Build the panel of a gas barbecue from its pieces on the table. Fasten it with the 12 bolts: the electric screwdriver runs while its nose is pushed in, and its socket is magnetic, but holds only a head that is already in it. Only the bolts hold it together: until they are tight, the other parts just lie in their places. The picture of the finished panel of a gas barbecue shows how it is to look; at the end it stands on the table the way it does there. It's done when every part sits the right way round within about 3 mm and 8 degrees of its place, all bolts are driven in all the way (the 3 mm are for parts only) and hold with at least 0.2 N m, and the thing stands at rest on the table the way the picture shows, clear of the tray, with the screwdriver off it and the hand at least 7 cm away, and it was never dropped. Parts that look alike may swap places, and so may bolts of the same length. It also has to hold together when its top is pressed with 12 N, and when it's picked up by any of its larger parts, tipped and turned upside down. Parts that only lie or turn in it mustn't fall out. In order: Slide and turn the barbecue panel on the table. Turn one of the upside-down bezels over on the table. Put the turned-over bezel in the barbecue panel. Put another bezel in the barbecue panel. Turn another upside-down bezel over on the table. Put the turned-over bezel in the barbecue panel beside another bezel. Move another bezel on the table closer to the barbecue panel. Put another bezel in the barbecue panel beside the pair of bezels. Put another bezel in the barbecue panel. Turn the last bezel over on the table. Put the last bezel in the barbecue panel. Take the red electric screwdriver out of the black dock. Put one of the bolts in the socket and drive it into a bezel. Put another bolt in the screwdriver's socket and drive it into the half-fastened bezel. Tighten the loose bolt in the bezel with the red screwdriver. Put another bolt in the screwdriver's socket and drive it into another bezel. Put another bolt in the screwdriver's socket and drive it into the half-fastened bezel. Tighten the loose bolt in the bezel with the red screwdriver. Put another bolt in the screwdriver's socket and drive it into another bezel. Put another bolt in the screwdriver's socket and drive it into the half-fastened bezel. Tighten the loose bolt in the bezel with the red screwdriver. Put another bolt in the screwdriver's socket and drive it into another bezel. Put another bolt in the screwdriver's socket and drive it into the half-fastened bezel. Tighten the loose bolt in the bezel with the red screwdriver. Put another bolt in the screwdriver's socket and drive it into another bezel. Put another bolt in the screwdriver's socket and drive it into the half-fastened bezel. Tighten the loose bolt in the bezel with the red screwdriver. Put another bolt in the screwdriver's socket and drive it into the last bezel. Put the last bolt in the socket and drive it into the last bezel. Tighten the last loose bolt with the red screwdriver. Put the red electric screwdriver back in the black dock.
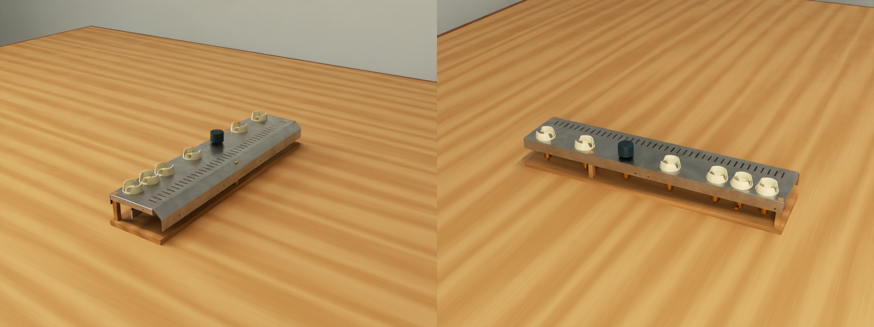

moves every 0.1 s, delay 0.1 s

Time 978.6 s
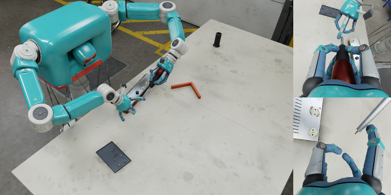C544 R487752486553580528548499412006t500490610i576500622m500510610r424500621e398707432 L514725511443566451424436503022t500519621i518500620m500483620r482500621e531681607

R485499466489492506500t500500501i518500488m500500501r483500488 L499485529502510484500i471504480m501528480r529505481
R485501461488490507500t500501499i509500493m500498499r492500494 L497488532503512481500i471504480m501528480r529505481
R485505458487488508500t500504497i501500499m500494496r499500500 L495491533504514479500i471504480m501528480r529505481
R486508456487487509500t500506496i496500503m500491494r504500503 L493493532505515479500i471504480m501528480r529505481
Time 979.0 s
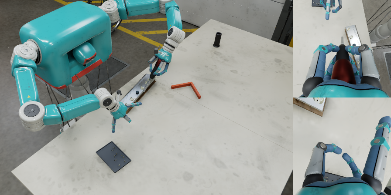C544 R480753470542588521560491420006t500490610i594500610m500509610r406500610e393699428 L514720524454580462411456514022t500519621i518500620m500483620r482500621e530671615

R487509456487487509500i495500504m500492495r505500504 L493495531505516480500i471504480m501528480r529505481
R487511457488487509500t500498503i503500497m500504504r498500498 L493498531506517482500i471504480m501528480r529505481
R486511458489487510500i505500495m500505504r494500495 L493500530508517482500i471504480m501528480r529505481
R486512458489487510500m500504504 L492503529508517482500i471504480m501528480r529505481
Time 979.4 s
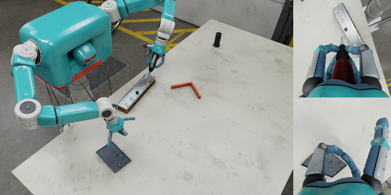C544 R474759450526596511576487436000t500493610i592500612m500506609r408500612e391694426 L511720538473594478408481534022t500519621i518500620m500483620r482500621e528663621

R486512459490487510500 L490506529509518484500i471504480m501528480r529505481
R487512464492489509500i501500500 L490507527509516486500i471505480m501528480r529505481e498491500
R490511470493490508500i500500501 L492507523508514488500i471505480m501528480r529505481
R493508479495493506500i500500501 L494505517507510492500i471505480m501528480r529505481
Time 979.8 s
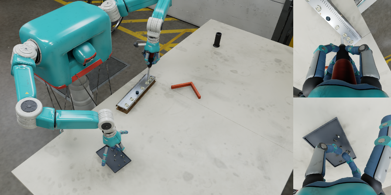C544 R468765433511599501588491453004t500491611i597500608m500509611r404500608e392693426 L508723550493600495417497555022t500519621i518500620m500483620r482500621e527659623

R495505487497496504500 L497504511505507495500i471505480m501528480r529505481
R498501493498498501500 L499501506i471505480m501528480r529505481
R499499499499499500500i501500499 Li471505480m501528480r529505481
Li471505480m501528480r529505481
